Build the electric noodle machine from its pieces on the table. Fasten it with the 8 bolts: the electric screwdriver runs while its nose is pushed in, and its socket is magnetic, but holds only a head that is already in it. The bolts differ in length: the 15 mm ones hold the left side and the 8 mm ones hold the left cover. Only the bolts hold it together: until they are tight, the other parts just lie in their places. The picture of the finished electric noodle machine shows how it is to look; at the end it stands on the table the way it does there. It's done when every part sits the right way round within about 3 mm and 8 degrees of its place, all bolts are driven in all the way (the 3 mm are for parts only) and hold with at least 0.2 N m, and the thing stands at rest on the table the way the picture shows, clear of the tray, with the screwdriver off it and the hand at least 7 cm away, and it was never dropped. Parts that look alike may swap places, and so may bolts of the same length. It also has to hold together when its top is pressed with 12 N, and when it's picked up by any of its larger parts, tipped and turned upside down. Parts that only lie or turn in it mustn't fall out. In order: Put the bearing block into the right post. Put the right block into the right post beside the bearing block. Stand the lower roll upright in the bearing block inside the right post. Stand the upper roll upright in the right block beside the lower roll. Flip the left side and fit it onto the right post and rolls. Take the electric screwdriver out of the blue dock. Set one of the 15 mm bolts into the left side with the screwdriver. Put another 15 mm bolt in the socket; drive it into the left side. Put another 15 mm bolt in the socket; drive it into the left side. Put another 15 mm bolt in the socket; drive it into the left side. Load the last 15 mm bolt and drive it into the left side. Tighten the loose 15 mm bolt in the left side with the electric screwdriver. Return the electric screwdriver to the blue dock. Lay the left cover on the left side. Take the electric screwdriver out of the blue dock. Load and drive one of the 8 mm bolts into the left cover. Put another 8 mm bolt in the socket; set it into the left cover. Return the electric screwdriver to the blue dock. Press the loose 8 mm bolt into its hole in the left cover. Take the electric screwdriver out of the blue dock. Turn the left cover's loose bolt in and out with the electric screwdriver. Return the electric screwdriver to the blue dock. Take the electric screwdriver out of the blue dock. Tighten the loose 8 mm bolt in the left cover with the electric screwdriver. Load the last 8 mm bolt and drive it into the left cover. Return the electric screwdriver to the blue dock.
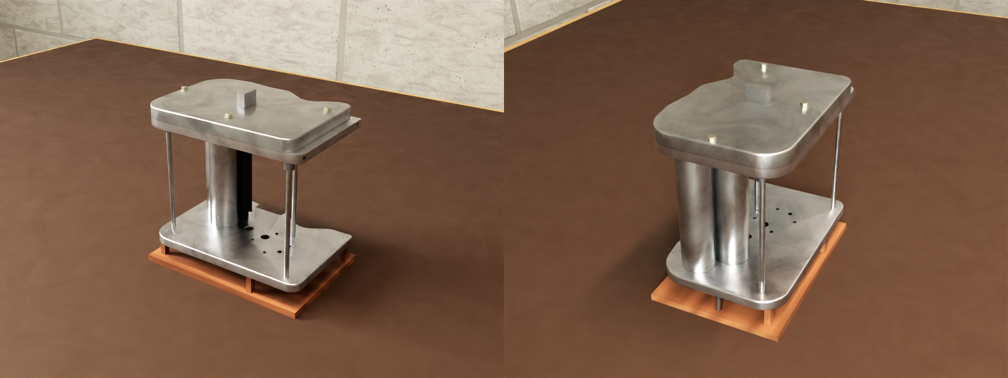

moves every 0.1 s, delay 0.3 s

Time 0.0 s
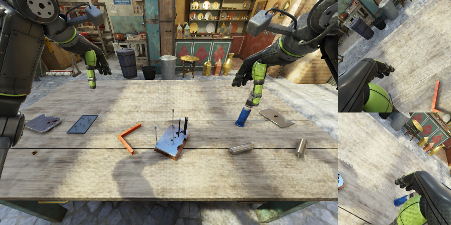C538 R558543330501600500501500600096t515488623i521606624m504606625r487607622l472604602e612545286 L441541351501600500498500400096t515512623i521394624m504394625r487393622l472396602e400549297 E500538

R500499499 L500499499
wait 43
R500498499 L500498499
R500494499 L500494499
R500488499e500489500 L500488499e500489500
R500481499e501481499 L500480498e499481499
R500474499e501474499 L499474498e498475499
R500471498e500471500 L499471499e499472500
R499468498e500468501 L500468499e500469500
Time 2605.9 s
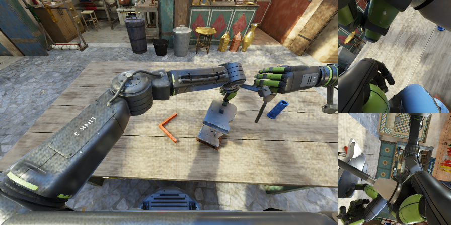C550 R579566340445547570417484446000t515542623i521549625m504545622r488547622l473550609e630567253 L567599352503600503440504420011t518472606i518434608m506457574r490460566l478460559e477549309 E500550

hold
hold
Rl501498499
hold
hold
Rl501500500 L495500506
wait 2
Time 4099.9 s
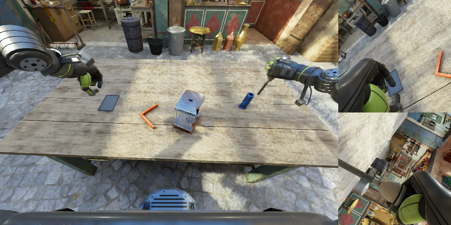C550 R624579387530526592405505529000t516542623i522549625m506543622r488547621l473546608e626557262 L429574339501600501496501400005t518467607i518439608m506456574r490460566l479461560e371527262 E500550

hold
hold
hold
R499498499500500500500
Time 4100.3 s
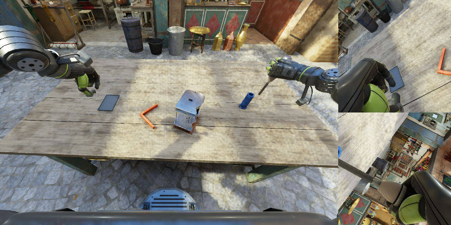C550 R626579388530527591405505530000t516542623i522549625m506543622r488547621l473546608e625558263 L427574339501600500499500400005t518467607i518439608m506456574r490460566l479461560e370528262 E500550

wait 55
R498497500
R497498502
R495499505500501499500 L499499499
R493499509500503499500
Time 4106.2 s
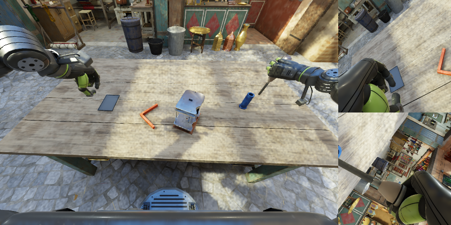C550 R626579388530526592405505530000t516542623i522549625m506543622r488547621l473546608e625559263 L427574339500600500499500400005t518467607i518439608m506456574r490460566l479461560e370528262 E500550

R492500511499503500500
R492502512499503500500
R494506509
R495507506500501499500
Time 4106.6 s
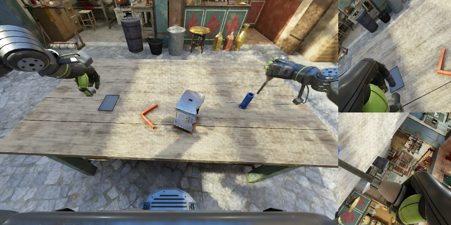C550 R624580390532526591405506532000t516542623i522549625m506543622r488547621l473546608e624559265 L428574339500600500499500400005t518467607i518439608m506456574r490460566l479461560e370528262 E500550

R498509502
R499509500
R499508499e497512501
R499507499
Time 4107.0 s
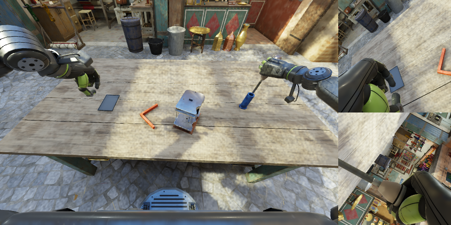C550 R622583395535526590406506535000t516542623i522549625m506543622r488547621l473546608e623560269 L428574339500600500499500400005t518467607i518439608m506456574r490460566l479461560e371528262 E500550

R500505498
R499502498
R499500498
hold
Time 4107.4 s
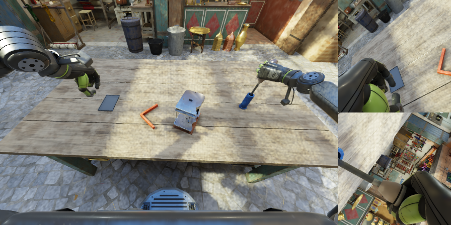C550 R622588395535526590407506535000t516542623i522549625m506543622r488547621l473546608e621565270 L428574339500600500499500400005t518467607i518439608m506456574r490460566l479461560e371528262 E500550

hold
hold
hold
hold
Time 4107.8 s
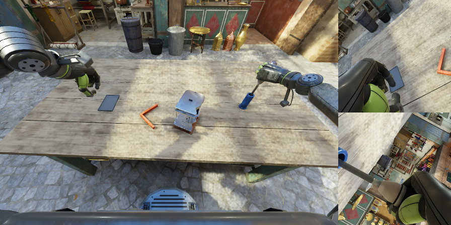C550 R622589395535526590407506535000t516542623i522549625m506543622r488547621l473546608e621565270 L428575339501600500499500400005t518467607i518439608m506456574r490460566l479461560e371528262 E500550

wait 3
R499499499
R499502499
R499507499
R499512499e496514501
R499517498
R500522498
R499522499e492520502
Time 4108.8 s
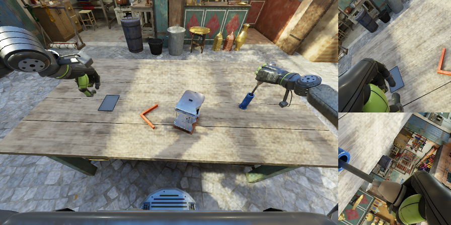C550 R622591395535526590406507535000t516542623i522549625m506543622r488547621l473546608e621566270 L428575339501600500499500400005t518467607i518439608m506456574r490460566l479461560e371528262 E500550

R498521499
R499518498
R500511498
R500507499
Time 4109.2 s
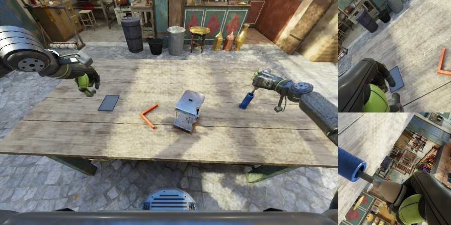C550 R622600395535526590406506535000t516542623i522549625m506543622r488547621l473546608e619574270 L428574339500600500499500400005t518467607i518439608m506456574r490460566l479461560e371528262 E500550

hold
R499499499
hold
hold
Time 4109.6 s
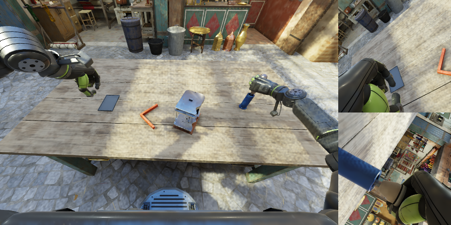C550 R622607395535526590407506535000t516542623i522549625m506543622r488547621l473546608e617579271 L428575339501600500499500400005t518467607i518439608m506456574r490460566l479461560e371528262 E500550

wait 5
R499500498
R499502498
R498503498
R498503498e495509500
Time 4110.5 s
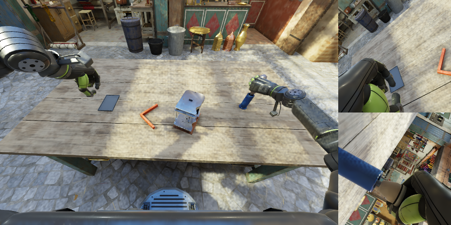C550 R622607395535526590407506535000t516542623i522549625m506543622r488547621l473546608e616579271 L428575339501600500499500400005t518467607i518439608m506456574r490460566l479461560e371528262 E500550

R499503498
R500503499
R500502499
R499503499
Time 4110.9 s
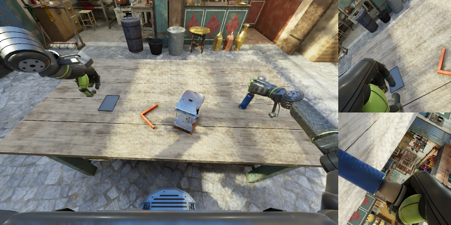C550 R621609395535526590406506535000t516542623i522549625m506543622r488547621l473546608e615582271 L428575339500600500499500400005t518467607i518439608m506456574r490460566l479461560e371528262 E500550

hold
hold
R499498498
hold
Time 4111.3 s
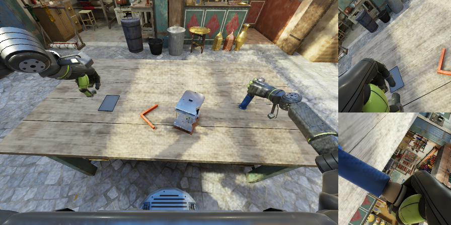C550 R621612395535526590407506535000t516542623i522549625m506543622r488547621l473546608e614584271 L428575339501600500499500400005t518467607i518439608m506456574r490460566l479461560e371528262 E500550

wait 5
R499499499500500500500t501517494i497483492m499498499l499499500
Rt500505499i499495498m500499500l500499500
Rt500499500i500501500m500502500r500501500l500501500
Rt500497500i500503500m501504500r500504500l499503500
Rt499495500i500506500m501507501r500507500l498508501
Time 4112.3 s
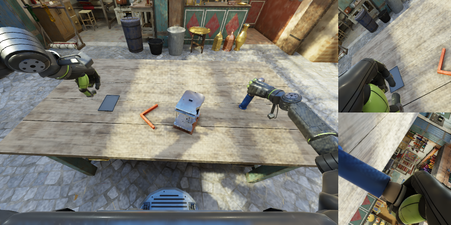C550 R621612395535526590407506535000t516542623i522549625m505543622r488547621l473546608e614584271 L428575339501600500499500400005t518467607i518439608m506456574r490460566l479461560e371528262 E500550

Rt498479500i501523500m502523503r500520500l499527501
Rt498462500i499528500m501534504r500531501l502534501
R500498499t499466500i499529500m499535503r500533500l501531501
Rt500482500i499519499m498522501l500518500
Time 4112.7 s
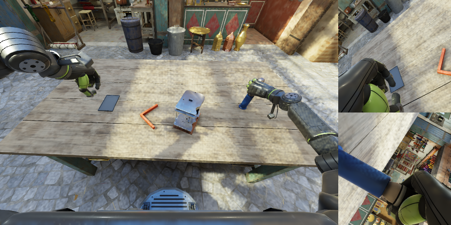C550 R621612395535526590407506535000t517539623i522553625m506545621r488551621l472549608e614584271 L428575339501600500499500400005t518467607i518439608m506456574r490460566l479461560e371528262 E500550

Rt500497501m498513500r500511499l500507499
Rt500502501l500504499
Rm499503500
Rl500504499
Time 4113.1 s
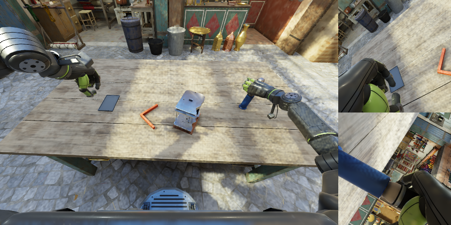C550 R621611395535526590407506535067t515503624i521586626m506584626r488586622l472587610e614584271 L428575339501600500499500400005t518467607i518439608m506456574r490460566l479461560e371528262 E500550

Rl500502499
hold
hold
R500498499
